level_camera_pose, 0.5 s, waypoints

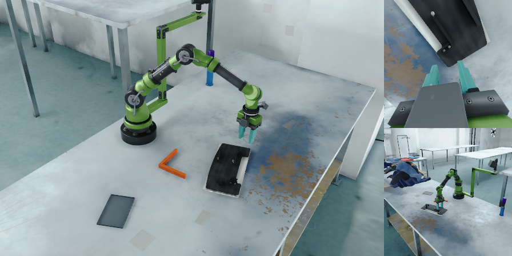R 263 909 1265, -1 100 -1, -75 0 66, 42. Camera 1005, 2 56 83, 100 -3 0
R566727566499600499425500566042

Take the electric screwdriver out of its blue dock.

R561714589500599513403497524066
